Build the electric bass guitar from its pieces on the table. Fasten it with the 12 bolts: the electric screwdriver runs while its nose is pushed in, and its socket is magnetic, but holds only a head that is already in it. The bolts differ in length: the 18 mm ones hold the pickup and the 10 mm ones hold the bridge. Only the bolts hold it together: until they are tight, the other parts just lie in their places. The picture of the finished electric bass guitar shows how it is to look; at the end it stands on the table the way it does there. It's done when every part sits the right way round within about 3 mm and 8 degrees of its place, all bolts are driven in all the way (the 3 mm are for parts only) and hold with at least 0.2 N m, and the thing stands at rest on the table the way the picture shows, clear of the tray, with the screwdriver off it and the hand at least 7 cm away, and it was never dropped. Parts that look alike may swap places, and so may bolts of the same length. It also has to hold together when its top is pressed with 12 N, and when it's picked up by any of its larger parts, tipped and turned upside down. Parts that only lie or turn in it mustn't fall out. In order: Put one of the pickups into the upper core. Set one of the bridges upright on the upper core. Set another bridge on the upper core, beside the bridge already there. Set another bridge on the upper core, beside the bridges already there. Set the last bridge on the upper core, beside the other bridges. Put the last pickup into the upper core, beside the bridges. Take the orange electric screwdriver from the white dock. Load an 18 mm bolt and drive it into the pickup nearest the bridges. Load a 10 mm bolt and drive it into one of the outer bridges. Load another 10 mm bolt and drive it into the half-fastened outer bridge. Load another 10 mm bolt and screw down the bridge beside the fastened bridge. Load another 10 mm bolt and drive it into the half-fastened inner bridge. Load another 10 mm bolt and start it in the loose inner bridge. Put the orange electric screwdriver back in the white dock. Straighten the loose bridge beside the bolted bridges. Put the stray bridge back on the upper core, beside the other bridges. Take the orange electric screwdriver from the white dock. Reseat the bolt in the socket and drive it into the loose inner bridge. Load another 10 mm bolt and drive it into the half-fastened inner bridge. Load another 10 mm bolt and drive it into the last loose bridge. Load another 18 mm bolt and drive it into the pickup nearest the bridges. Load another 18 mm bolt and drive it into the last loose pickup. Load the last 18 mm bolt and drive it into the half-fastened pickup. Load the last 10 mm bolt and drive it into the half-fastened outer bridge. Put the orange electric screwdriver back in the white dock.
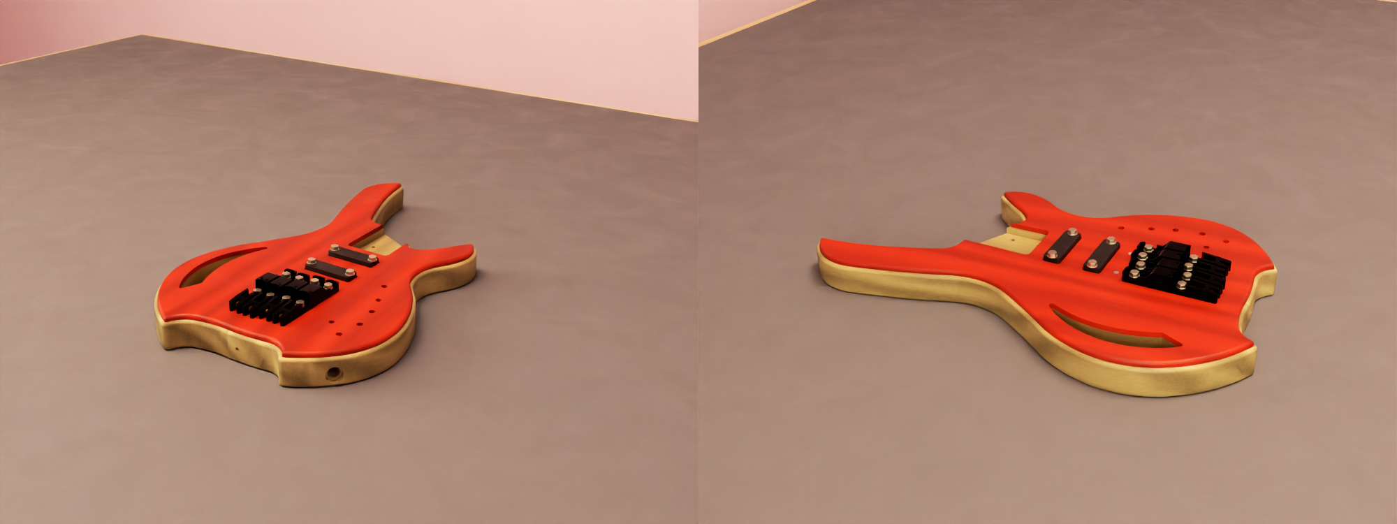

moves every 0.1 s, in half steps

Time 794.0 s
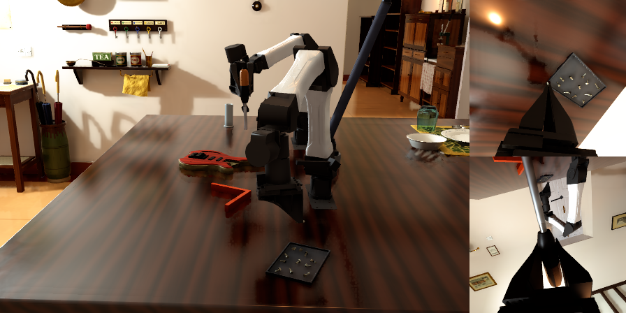C517 R512569637513509401599499513029 L541617496509599488500488401002

L460486614472590478500
L465488617469590478500
L468492619469590478500
L469494622468590480500
L469494622468590480500
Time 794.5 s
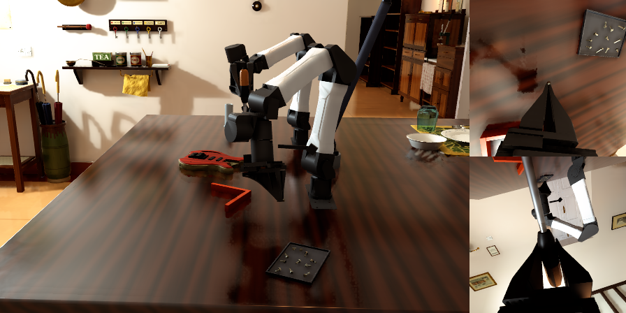C517 R511569637513509401599499513029 L533617522507594468443477421002

L467492618465590483500
L464488616463590484500
L460486614461590485500
L454482612460588487500
L447474612460586492500
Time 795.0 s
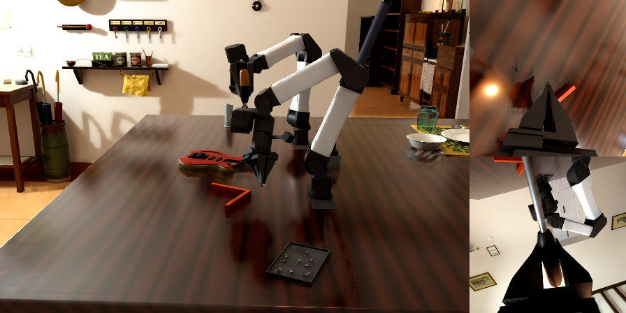C517 R511569637513509401599499513029 L523616547488587453406475478002

R499486497 L442468615460584494500
R498484496498498503500 L440464622461584497500
R493480493499500502500 L441466627461584500500
R480474479500502500500 L443472635462582503500
R467474463498504499500 L443476643462582505500
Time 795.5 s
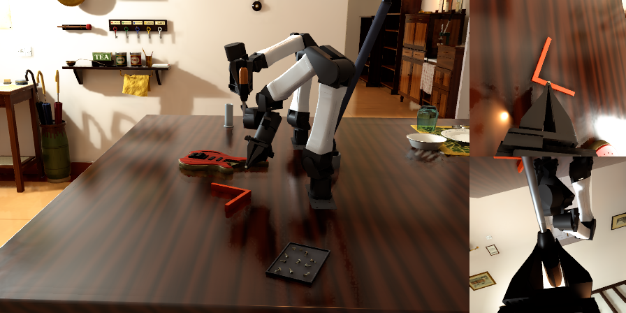C517 R511567636514509401599500514029 L512613572462577449409480537002

R449474443497504501500 L445478647461580507500
R438476428496504502500 L447480651463580511500
R431478423 L453480655464580514500
R437486430494502508500 L460480660465580515500
R453500445495502507500 L465484663466578518500
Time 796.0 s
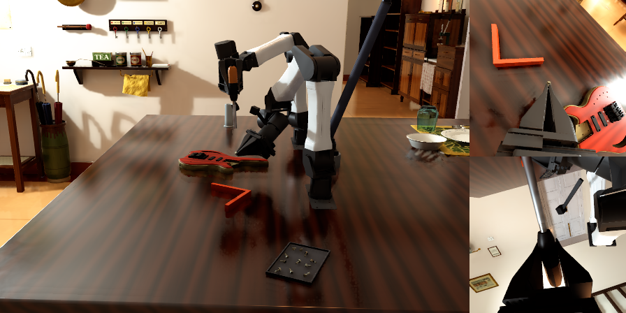C517 R501565624513509401599498513029 L505611600437566460439490579002

R468512466 L469488656469574517500
R479514481497500505500 L473494637471564517500
R482512490 L474500608476550513500
R486506495 L473504567483532510500
R490502498 L473508532
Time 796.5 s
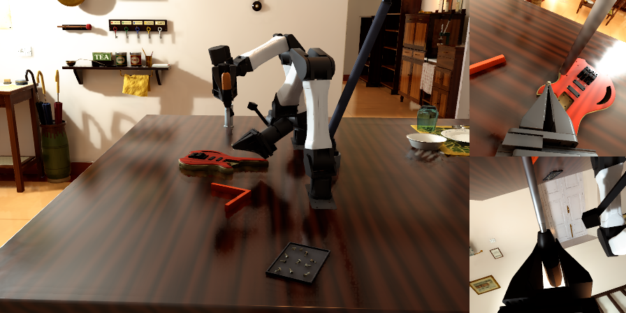C517 R497570621512510401599497512029 L501612622421556476471501596002

R494498498 L475506512494508505500
R496494499 L481506504
hold
hold
hold
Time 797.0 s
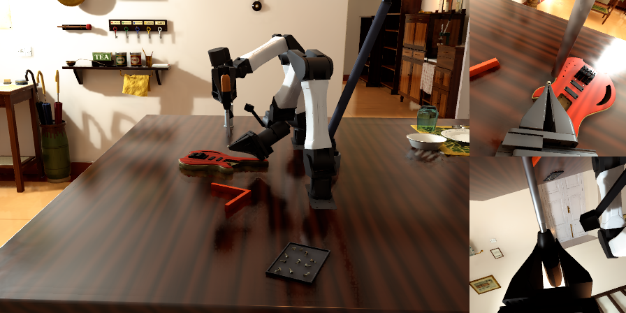C517 R496571621512510401599497512029 L499613623420555477474503597002

R499488497
hold
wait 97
R498486496
R496488492
R495494489
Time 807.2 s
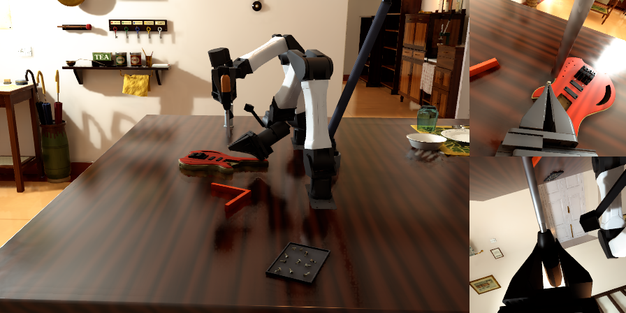C517 R497572621512510401599497512029 L498613623420555477474503597002

R496502488
R496504488
R498508489
R497506491
R496504492
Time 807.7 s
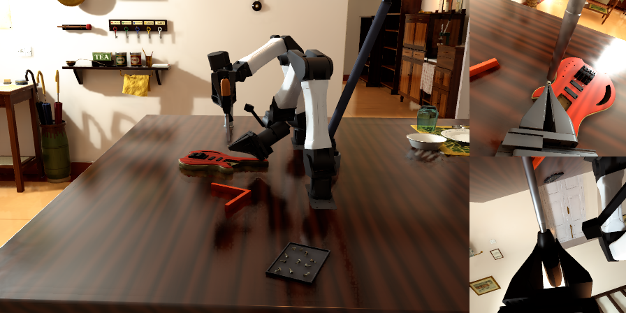C517 R497574619513510401599497513029 L498613623420555477474503597002

R496498495
hold
hold
hold
hold
hold
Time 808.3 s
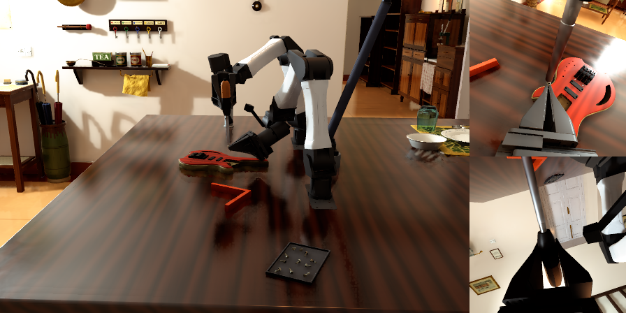C517 R497576619513510401599498513029 L498613623420555477474503597002

hold
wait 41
R495488497 L499496502499502502490
R494490498
R493492500
R493494500
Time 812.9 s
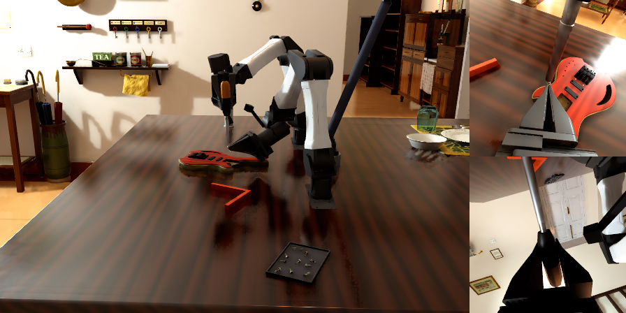C517 R496576619512510401599497512029 L498613623420555477475503597001

R494496501
R497496501
R499498502
R500498500 L497496501501500503500
R498498499 L497494501
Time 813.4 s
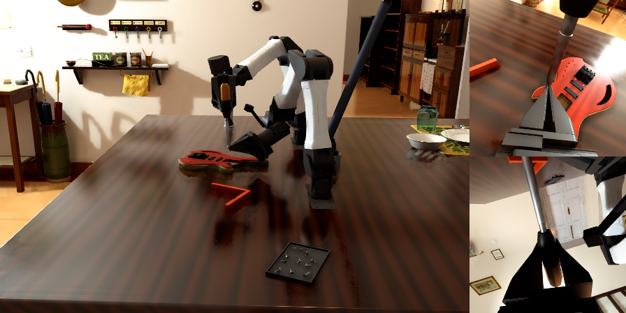C517 R496578620512510401599497512029 L498613623420555477475503597001

R497498498494498505500 L499492502501500506500
R497498498496498502500 L498488503
R500502500498496499500 L496484502502500508500
R502506501501496491500 L494482501
R503514499505494479500 L494480501500498510500
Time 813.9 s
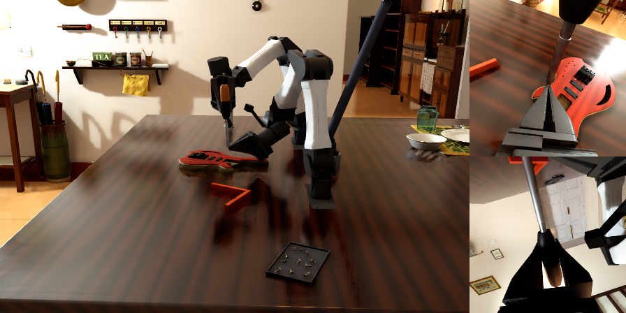C517 R496579620513510401599497512029 L498613623419555477475503597001

R498520499508494467500
R492522497511494456500
R485522497514494449500 L494480501502498511500
R479522495515494443500
R477522494515492443500
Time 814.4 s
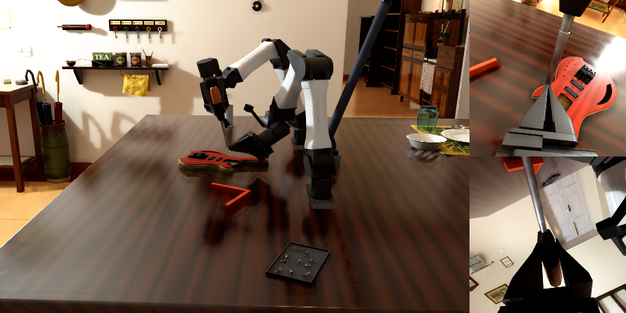C517 R491581618517510402596477514029 L499613623420555477475503597001

R478524492514492444500
R481522492511492452500
R486518495508494464500
R492514497
hold
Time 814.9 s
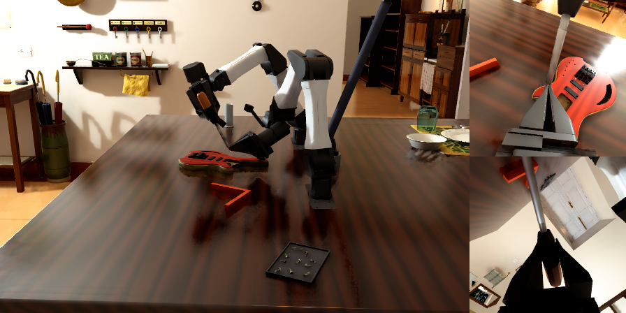C517 R485583617520511403589457514029 L499613623420555477475503597001

hold
R507506500
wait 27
L494480501
R508504498499496497500 L494484501502498508500
R508500498498496499500 L497488501501500506500
R506494499 L497492501
R503490499497498501500 L499496502501500503500
R500488500498498503500 L500498500
R500488500 L500498500502500501500
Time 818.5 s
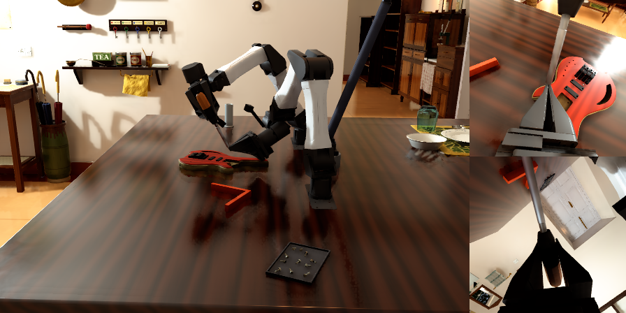C517 R485583617521511403589456514029 L499613623420556478475503597001

R500488500
hold
R500490500
hold
hold
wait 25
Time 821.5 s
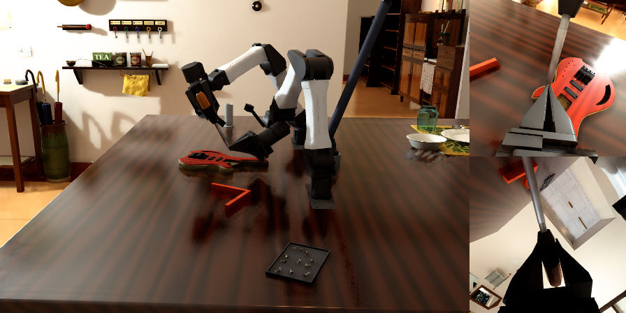C517 R485583617521511403589456514029 L499613623420555478475502597001

hold
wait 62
L500500500500500500523
hold
hold
hold
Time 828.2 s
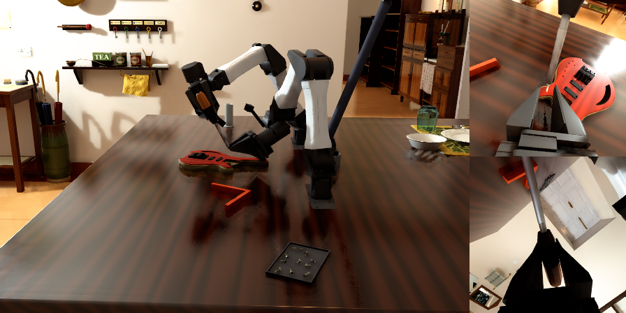C517 R485583617521511403589456514029 L499613623420555478475502597024

hold
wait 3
R498492499
R490492498497500505500
R480492498497506508500
R471488504497516518500
